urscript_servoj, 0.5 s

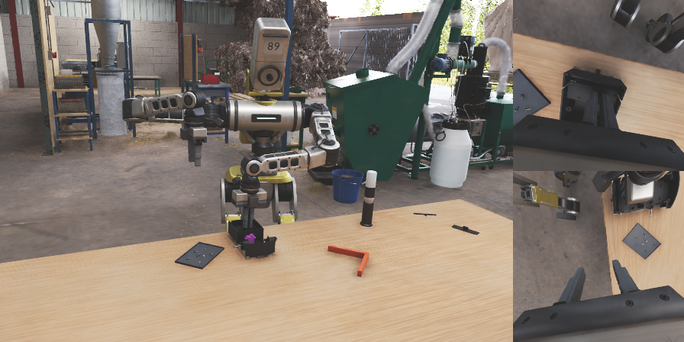R joints 105 69 -86 122 -76 103 -55, 345 -277 261, -1 0 -100, 94 35 -1, 50. L joints 74 -2 -91 76 -106 83 94, 408 -97 50, 1 -4 -100, -26 97 -4, 7. Torso joints 378. Base. Camera 1775 -252 643, -95 13 -28, 12 99 3
servoj([1.8241, 1.2118, -1.4929, 2.1363, -1.3184, 1.7894, -0.9668]) # right
rq_move(139) # right
servoj([1.2836, -0.0424, -1.5938, 1.3329, -1.8534, 1.4478, 1.6475]) # left
rq_move(240) # left
set_torso([0.378])
set_base([0.000, 0.000, 0.0000])

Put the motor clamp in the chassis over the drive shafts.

servoj([1.8239, 1.2116, -1.4929, 2.1352, -1.3182, 1.7892, -0.9678]) # right
servoj([1.2804, -0.0613, -1.6063, 1.3079, -1.8593, 1.4527, 1.6451]) # left
rq_move(255) # left
set_base([0.000, 0.000, -0.0004])
